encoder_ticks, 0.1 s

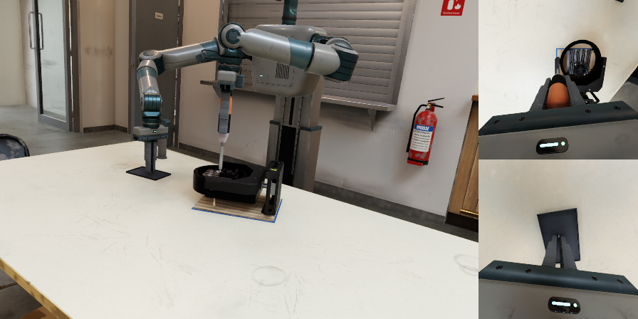R joints 74 35 -102 87 -103 68 -26, 630 -215 23, 0 1 -100, 99 -14 0, 9. L joints 82 30 -75 76 -99 99 -13, 723 215 268, 0 -1 -100, -84 -55 0, 35. Torso joints 771. Base. Camera 1597 917 475, -78 -57 -26, -60 79 8
2888,2441,886,3032,877,2821,1749,9,2985,2391,1193,2913,917,3169,1906,35,771,0,0,2048

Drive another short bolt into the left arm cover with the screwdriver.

2882,2439,884,3028,872,2815,1749,10,2986,2391,1194,2914,918,3170,1906,25,771,0,0,2048
